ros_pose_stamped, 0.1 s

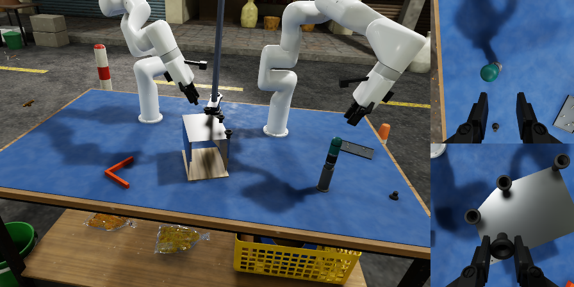R 354 -34 283, 0 48 -88, 100 0 0, 29. L 444 533 301, 0 -33 -94, -100 0 0, 36. Camera 1356 195 705, -84 -11 -53, -15 99 4
right_pose: {position: {x: 0.3545, y: -0.0344, z: 0.2826}, orientation: {x: -0.685, y: -0.686, z: -0.174, w: 0.175}}
right_gripper: {position: 0.0291}
left_pose: {position: {x: 0.4442, y: 0.5326, z: 0.3005}, orientation: {x: 0.697, y: -0.697, z: 0.118, w: 0.117}}
left_gripper: {position: 0.0356}

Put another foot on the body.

right_pose: {position: {x: 0.3475, y: -0.0467, z: 0.2766}, orientation: {x: -0.695, y: -0.696, z: -0.130, w: 0.128}}
right_gripper: {position: 0.0010}
left_pose: {position: {x: 0.4513, y: 0.5724, z: 0.2783}, orientation: {x: 0.705, y: -0.704, z: 0.059, w: 0.060}}
